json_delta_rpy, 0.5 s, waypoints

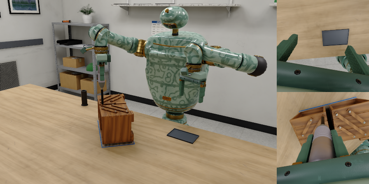R 558 -180 320, 0 0 -100, -71 -70 0, 34. L 454 249 273, -1 0 -100, -34 -94 0, 100. Base. Camera 1439 567 626, -81 -49 -32, -52 85 2

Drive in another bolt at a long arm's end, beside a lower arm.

{"right": {"position": {"x": 0.1, "y": -0.2, "z": -4.7}, "rotation": {"roll": 0.0, "pitch": -0.1, "yaw": 0.0}, "grip": 0.23}, "left": {"position": {"x": 0.4, "y": -0.2, "z": -0.1}}}
